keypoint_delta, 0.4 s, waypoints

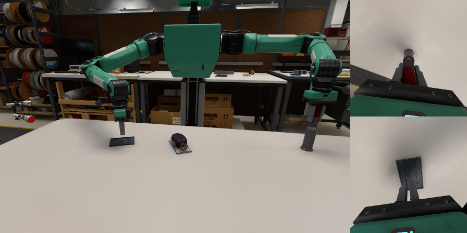R -246 353 800, 0 100 0, -24 0 97, 8. L 591 267 742, 1 100 0, -100 1 -9, 30. Base. Camera 1170, 0 33 95, 100 0 0

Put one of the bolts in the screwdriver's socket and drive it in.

R496503499502501495500501504 L500500500529501502469501497 B500500500
